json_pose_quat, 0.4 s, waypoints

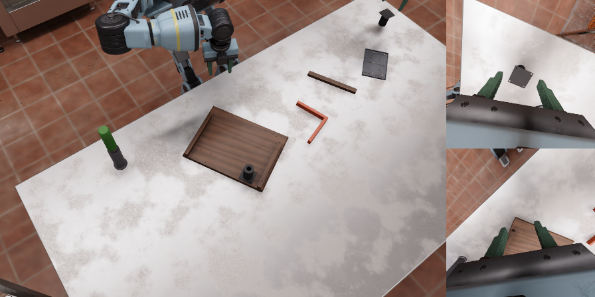R 447 -194 940, -1 0 -100, 43 90 0, 56. L 520 650 864, 0 0 -100, 99 12 0, 72. Base. Camera 1158 -704 1961, -39 29 -88, 59 81 1
{"right": {"position": [0.447, -0.194, 0.940], "rotation": [0.005, -0.221, -0.975, 0.000], "gripper": 0.056}, "left": {"position": [0.520, 0.650, 0.864], "rotation": [0.000, -0.665, -0.747, -0.001], "gripper": 0.072}, "base": [0.000, 0.000, 0.000]}

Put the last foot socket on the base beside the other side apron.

{"right": {"position": [0.447, -0.194, 0.941], "rotation": [0.005, -0.221, -0.975, -0.001]}, "left": {"position": [0.524, 0.637, 0.861], "rotation": [-0.001, -0.744, -0.668, -0.002]}}
